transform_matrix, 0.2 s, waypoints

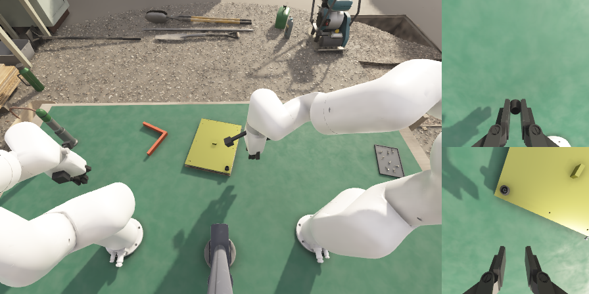R 341 -126 105, 1 0 -100, 99 15 1, 30. L 245 501 88, 0 1 -100, 28 -96 0, 16. Camera -90 -1 795, 55 -1 -84, -2 -100 0
right matrix: -0.153 0.988 0.005 0.341 0.988 0.153 0.003 -0.126 0.002 0.006 -1.000 0.105; gripper: 0.030
left matrix: 0.961 0.276 0.003 0.245 0.276 -0.961 0.006 0.501 0.005 -0.005 -1.000 0.088; gripper: 0.016

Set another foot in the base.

right matrix: -0.093 0.996 0.006 0.357 0.996 0.093 0.003 -0.174 0.002 0.006 -1.000 0.106
left matrix: 0.961 0.275 0.005 0.258 0.275 -0.961 -0.002 0.452 0.004 0.003 -1.000 0.092; gripper: 0.000
